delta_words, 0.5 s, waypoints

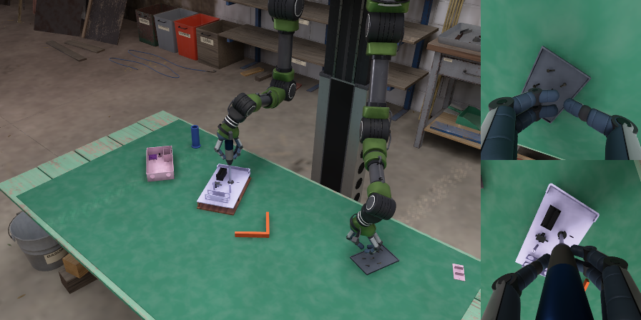R -61 1050 1634, 1 100 0, 95 -1 30, 26, tips 0 -21 144, 12 22 146, -12 21 146. L 432 1187 1212, 21 98 -1, -78 17 60, 6, tips 0 12 129, 12 -11 131, -12 -11 131. Base. Camera 1231, -1 55 84, 100 1 0

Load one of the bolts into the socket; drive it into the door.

R down 14 close 15t500519492i500484494m500486495 L right 0 close 1t500500500i500500500m500501500 B500500500
